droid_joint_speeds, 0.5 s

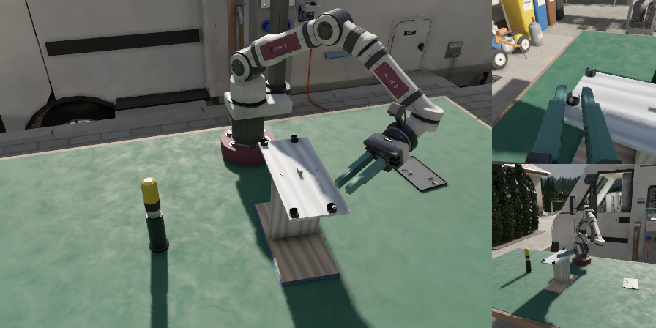R joints -32 53 72 -104 107 -80, 513 52 238, 35 -89 -30, -94 -33 -13, 17. Camera 1079 -308 745, -78 22 -58, 27 96 0

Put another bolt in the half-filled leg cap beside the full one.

[-0.12, -0.37, 0.04, 1.03, -0.39, 0.71, 0.79]
